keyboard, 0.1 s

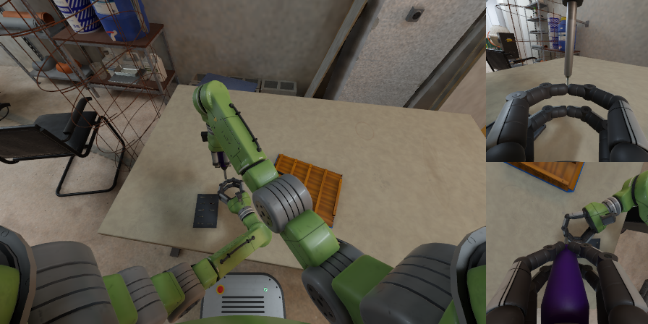R -68 591 404, 5 100 -7, -1 -7 -100, 3, tips 20 -10 144, 18 9 145, -18 13 146, -18 -17 146. L -70 753 401, -50 11 86, 86 0 51, 0, tips 18 7 130, 18 -6 130, -18 -6 130, -18 6 130. Base. Head 0 56. Camera 1594, 0 83 56, 100 0 0

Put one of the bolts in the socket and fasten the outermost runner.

R> x2
